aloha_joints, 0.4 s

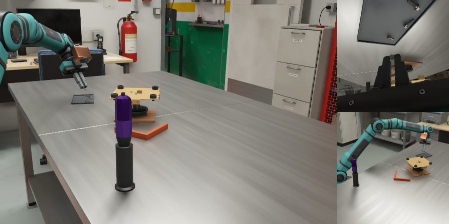R joints -57 36 68 -32 104 130, 608 646 73, 20 -64 -74, 95 30 0, 8. Base. Camera 198 -794 398, 49 82 -29, 86 -51 2
[-1.003, 0.630, 1.182, -0.558, 1.807, 2.272, 0.07, 0.000, 0.000, 0.000]

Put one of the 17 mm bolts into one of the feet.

[-0.857, 0.439, 1.358, -0.328, 1.551, 2.160, 0.00, 0.000, 0.000, 0.000]
